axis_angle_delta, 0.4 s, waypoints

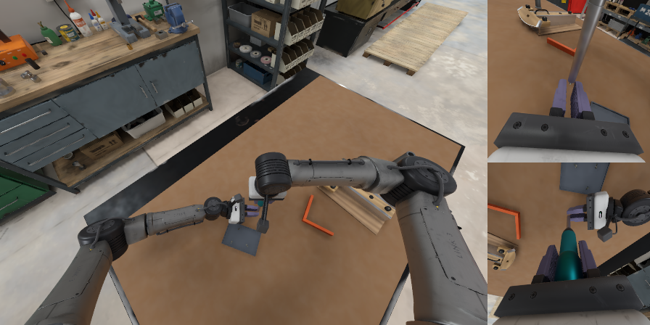R 390 -60 268, 3 1 -100, -1 100 1, 34. L 389 -45 78, 0 -96 -27, -100 0 0, 12. Base. Head 0 60. Camera 227 0 763, 50 0 -87, 0 -100 0

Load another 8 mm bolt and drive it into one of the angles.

right position: 0.2 0.0 0.8; rotation: -0.99 0.10 -0.06 0.3; gripper: 0.0
left position: 0.2 0.6 -0.2
base: 0.0 0.0 -0.1
